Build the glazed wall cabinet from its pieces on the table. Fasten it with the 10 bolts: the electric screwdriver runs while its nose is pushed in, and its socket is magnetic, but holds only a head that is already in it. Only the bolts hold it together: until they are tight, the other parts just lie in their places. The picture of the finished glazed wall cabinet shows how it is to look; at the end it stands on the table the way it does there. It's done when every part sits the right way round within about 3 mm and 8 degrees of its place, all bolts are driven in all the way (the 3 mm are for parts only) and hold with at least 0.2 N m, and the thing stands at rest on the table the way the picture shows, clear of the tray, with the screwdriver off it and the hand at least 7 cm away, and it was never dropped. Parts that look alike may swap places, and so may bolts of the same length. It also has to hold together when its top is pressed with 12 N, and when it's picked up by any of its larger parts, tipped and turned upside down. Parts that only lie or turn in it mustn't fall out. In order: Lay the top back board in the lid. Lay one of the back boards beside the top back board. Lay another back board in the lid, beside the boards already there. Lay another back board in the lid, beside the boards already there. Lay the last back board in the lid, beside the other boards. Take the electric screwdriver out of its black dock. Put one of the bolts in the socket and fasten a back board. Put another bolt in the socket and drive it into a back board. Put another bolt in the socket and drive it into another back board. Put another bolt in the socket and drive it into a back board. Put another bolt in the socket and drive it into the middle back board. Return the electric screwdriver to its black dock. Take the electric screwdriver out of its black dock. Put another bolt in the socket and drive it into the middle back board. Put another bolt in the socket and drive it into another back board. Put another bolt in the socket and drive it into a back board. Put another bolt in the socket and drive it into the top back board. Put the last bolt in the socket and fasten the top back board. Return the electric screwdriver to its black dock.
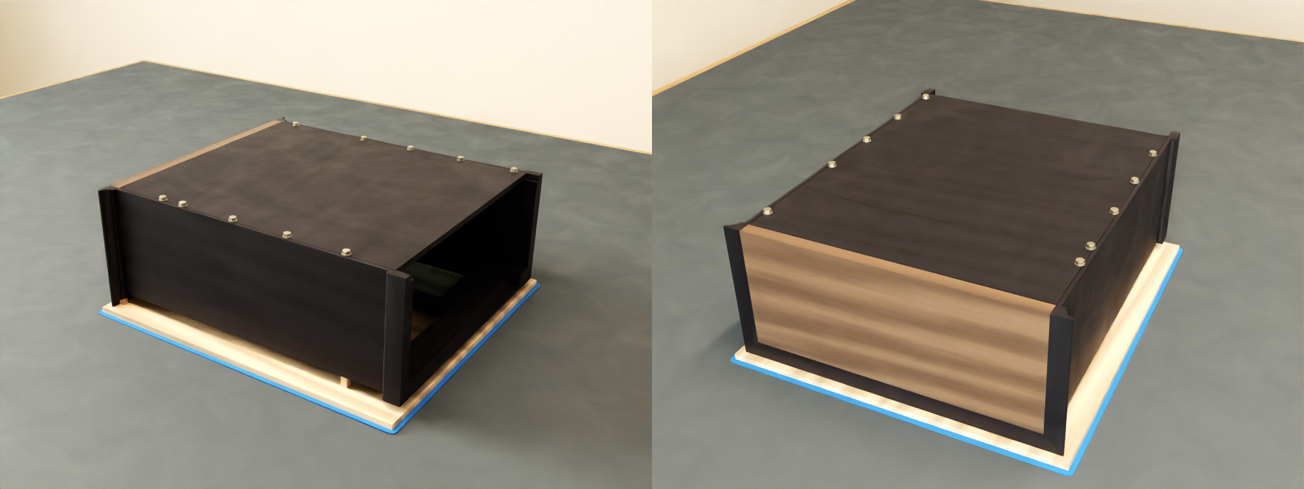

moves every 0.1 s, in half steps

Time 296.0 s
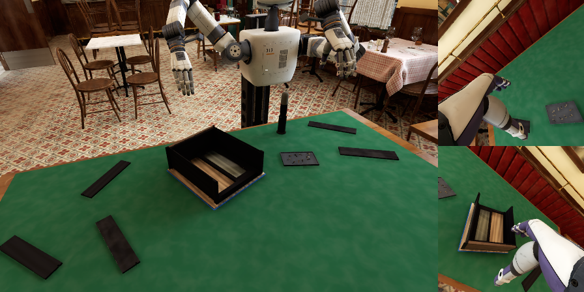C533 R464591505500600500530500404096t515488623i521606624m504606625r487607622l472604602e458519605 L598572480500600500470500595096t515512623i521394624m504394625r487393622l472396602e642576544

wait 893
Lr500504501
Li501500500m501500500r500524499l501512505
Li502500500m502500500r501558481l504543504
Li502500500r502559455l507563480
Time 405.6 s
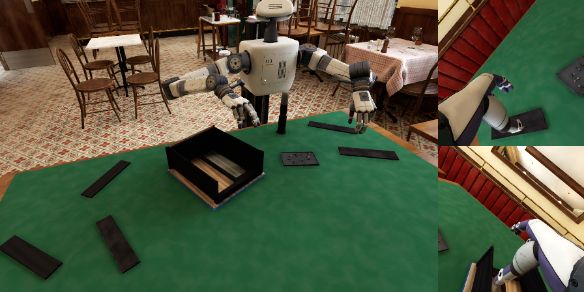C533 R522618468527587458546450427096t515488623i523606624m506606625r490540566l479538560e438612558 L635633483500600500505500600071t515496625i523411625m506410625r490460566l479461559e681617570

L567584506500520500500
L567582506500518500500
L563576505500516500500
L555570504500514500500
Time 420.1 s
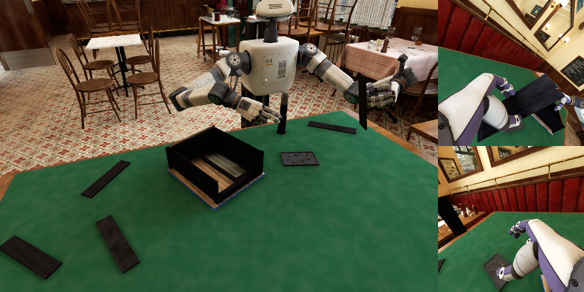C533 R547613476578558524541482411078t515501624i524593625m506593625r490540567l478539559e449622544 L640601488403523502502500600044t513484624i523427625m506424625r490457556l478458551e679637580

R548498513527496473500 L433436521499476529500
R550498515525496472500 L419448525499474525500
R554496516526498470500 L410478529498474520500
R557494518524500470500 L408508528497472516500
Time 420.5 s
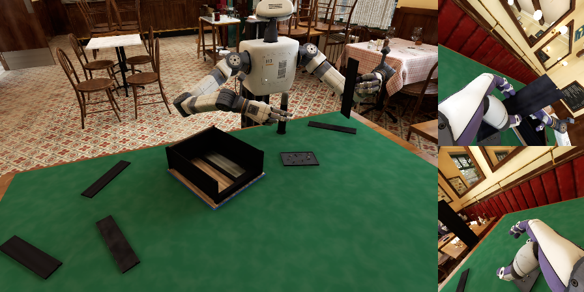C533 R557612479587536534540490409078t515501624i524593625m506593625r490540567l478539559e455628542 L625591492401506484484500599044t513484624i523427625m506424625r490457556l478458551e678644586

R564494522524500470500 L420532522498474512500
R572492524523502472500e528528492 L436540512498480506500
R584490526521508471500 L449530501499490502500
R594490529518512474500 L458512493499496502500
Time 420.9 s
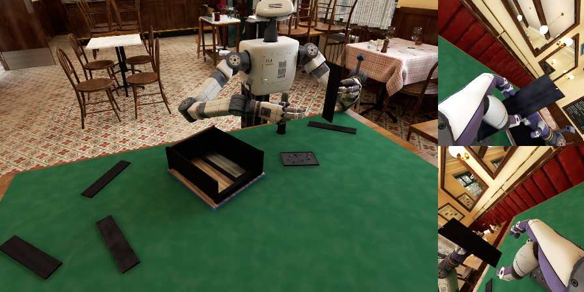C533 R572609483592513537537497407078t515501624i524593625m506593625r490540567l478539559e461634540 L612596494405501470470501595043t513484624i523427625m506424625r490457556l478458551e673652590

R591490532512512481500e521494471 L468508494
R470502489496496507500e490496505 L501502498500500500500
L500500500500500500500
hold
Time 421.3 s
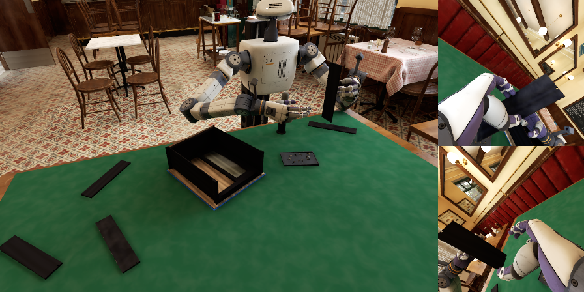C533 R573609484593510536536498407078t515501624i524593625m506593625r490540567l479539559e461635540 L611596495405501470470502595043t513484624i523427625m506424625r490457556l478458551e673652590

hold
hold
hold
hold
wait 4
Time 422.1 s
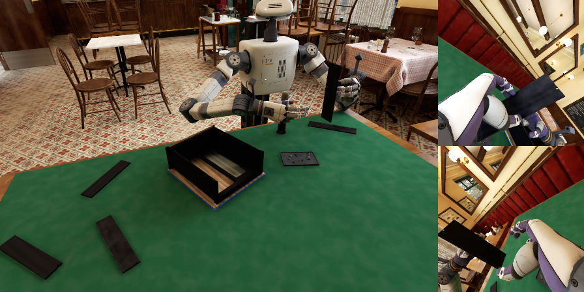C533 R573608484593511536537498407078t515501624i524593625m506593625r490540567l479539559e461635540 L611596495405501470470502595043t513484624i523427625m506424625r490457556l478458551e673652590

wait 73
Le510492503
L501502496e533472508
Le554452514
Le560444516
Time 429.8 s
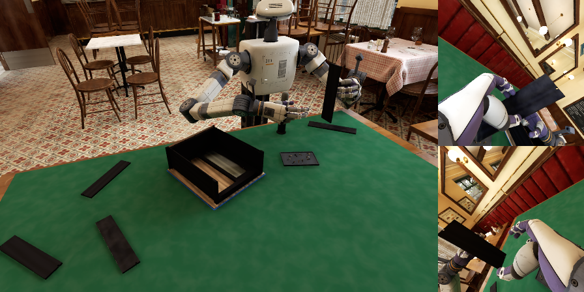C533 R573609484593511536537498407078t515501624i524593625m506593625r490540567l479539559e461635540 L611596494405501470470501595043t513484624i523427625m506424625r490457556l478458551e678647591

Le556440515
Le550442513
Le534456511
hold
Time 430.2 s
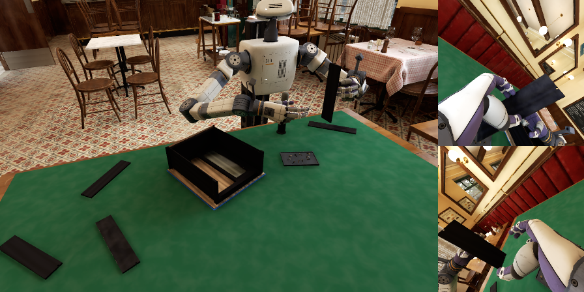C533 R573609484593511536537498407078t515501624i524593625m506593625r490540567l479539559e461635540 L611596494405501470470501595043t513484624i523427625m506424625r490457556l478458551e688637594

hold
hold
hold
hold
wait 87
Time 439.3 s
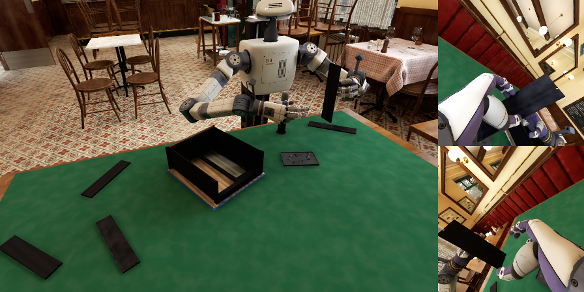C533 R573609484593511536537498407078t515501624i524593625m506593625r490540567l479539559e461634540 L611596494405501470470501595043t513484624i523427625m506424625r490457556l478458551e688636594

R500492500 L500492500
R500476500e500478500 L500476500e500476500
R500458500e499458502 L500458500e502456501
R499446502e499442504 L499444502e501440502
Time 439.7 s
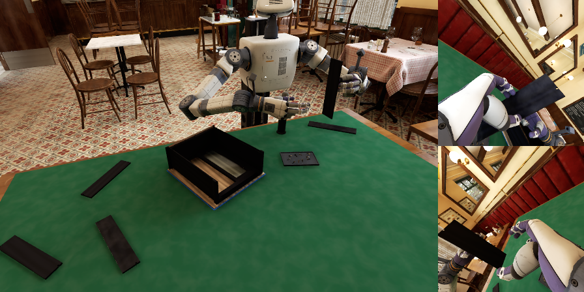C533 R573603484593511536537498407078t515501624i524593625m506593625r490540567l479539559e461630539 L611590494405501470470501595043t513484624i523427625m506424625r490457556l478458551e688632594

R499444502e499440504 L499442502e499440504
R500444500e501442502 L500444500e497442503
R501452498e503450505 L501454498e496450505
R500466500e503464505 L500468500e496464505
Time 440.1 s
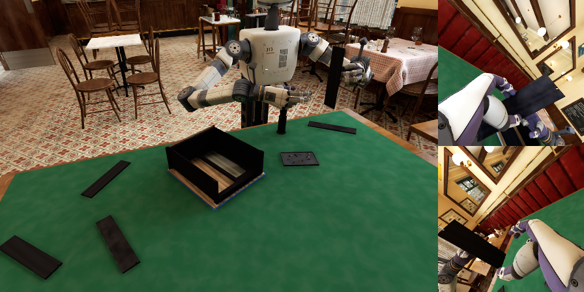C533 R573592484593511536537498407078t515501624i524593625m506593625r490540567l479539559e461619539 L611580494405501470470501595043t513484624i523427625m506424625r490457556l478458551e689621593

hold
R500498500
L501500498
hold
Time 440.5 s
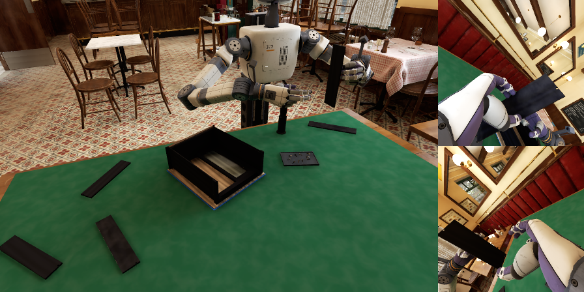C533 R573591484593511536537498407078t515501624i524593625m506593625r490540567l479539559e461617540 L611579494405501470470501595043t513484624i523427625m506424625r490457556l478458551e688619594

hold
L499498502
hold
hold
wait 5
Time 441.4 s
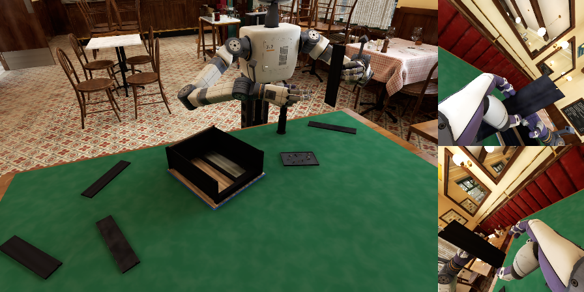C533 R573591484593511536537498407078t515501624i524593625m506593625r490540567l479539559e461617540 L611579494405501470470501595043t513484624i523427625m506424625r490457556l478458551e688619594

R510498503501502498500
R525496508501504496500
R548494515502506492500
R567494520503508490500
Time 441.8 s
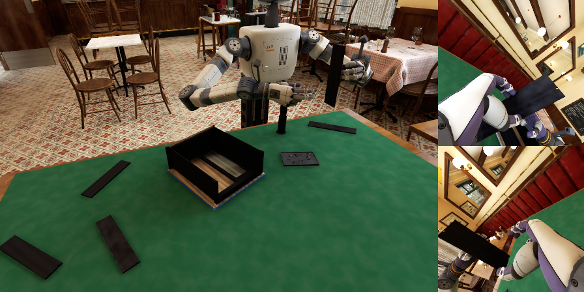C533 R578591485594508534534498406078t515501624i524593625m506593625r490540567l479539559e462617538 L611579494405501470470501595043t513484624i523427625m506424625r490457556l478458551e688619594

R580490525505510489500
R586488526505510489500
R580488525504508489500
R569492519
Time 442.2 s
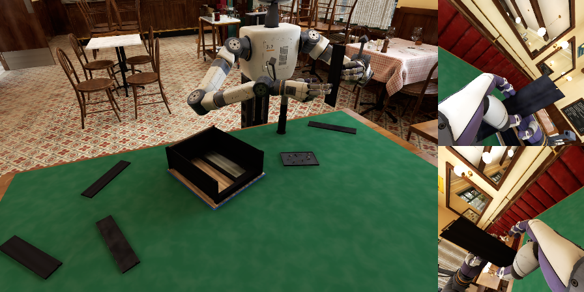C533 R596588490596499528528498404078t515501624i524593625m506593625r490540567l479539559e473621533 L611579494405501470470501595043t513484624i523427625m506424625r490457556l478458551e688619594

R555496513501504496500
R541500510
R527502508
hold
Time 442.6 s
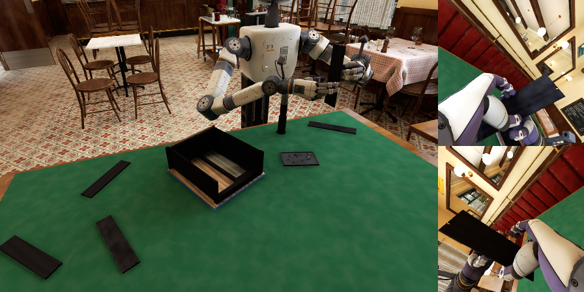C533 R604588492596498527527498404078t515501624i524593625m506593625r490540567l479539559e483628532 L611579494405501470470501595043t513484624i523427625m506424625r490457556l478458551e688619594

R504500501
hold
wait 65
R506500502500498500500
R516502503498498499500
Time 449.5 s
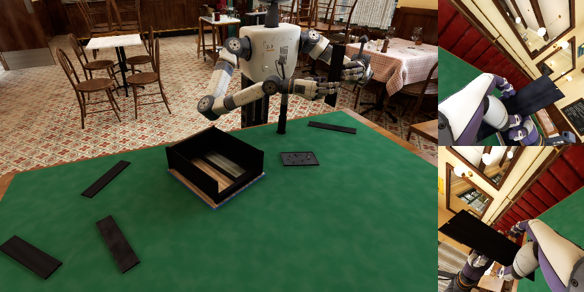C533 R604588492596498527527498404078t515501624i524593625m506593625r490540567l479539559e484629532 L611579494405501470470501595043t513484624i523427625m506424625r490457556l478458551e688618594

R516502503496498499500
hold
R502500501
hold
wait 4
